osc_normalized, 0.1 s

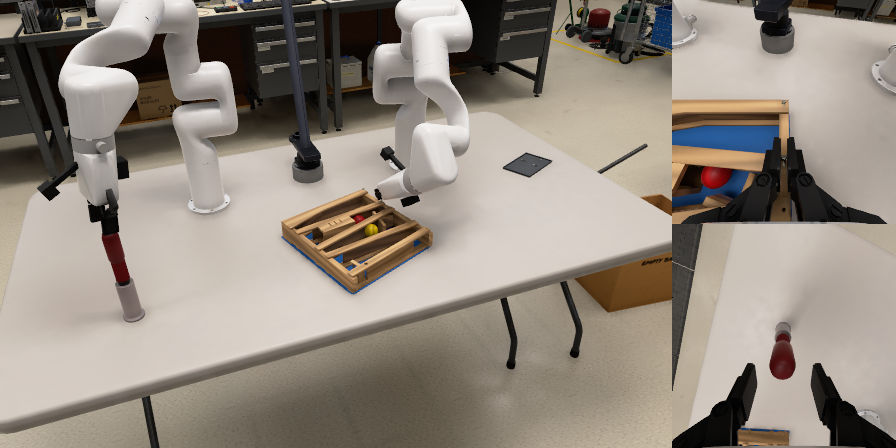R 501 -566 261, 5 -13 -99, -93 -37 0, 58. L 336 121 87, -78 -23 -58, -29 96 0, 6. Camera 1566 -414 833, -81 26 -53, 33 94 -4

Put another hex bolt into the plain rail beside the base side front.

[0.000, -0.001, 0.000, 0.000, 0.000, 0.000, -0.31, 0.000, 0.003, -0.001, -0.020, 0.042, -0.002, 1.00]
